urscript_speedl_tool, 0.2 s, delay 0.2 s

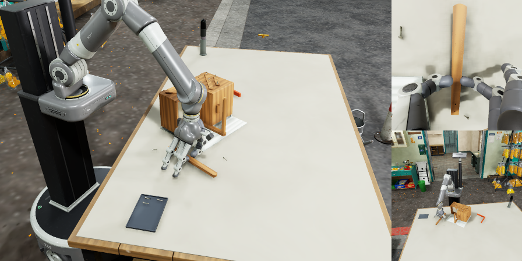R -24 836 1075, -4 100 -4, -68 -5 -73, 14, tips 0 -20 158, 30 105 171, 0 17 160, -30 106 171. Base. Camera 855, 0 55 84, 100 0 0

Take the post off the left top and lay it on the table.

speedl(in_tool([0.000, -0.001, 0.014, 0.00, 0.00, 0.00]), a=5)
rq_move(255)
set_thumb([0.000, 0.000, 0.000])
set_index([0.000, 0.000, 0.000])
set_middle([0.000, 0.000, 0.000])
set_ring([0.000, 0.000, 0.000])
set_base([0.000, 0.000, 0.00])
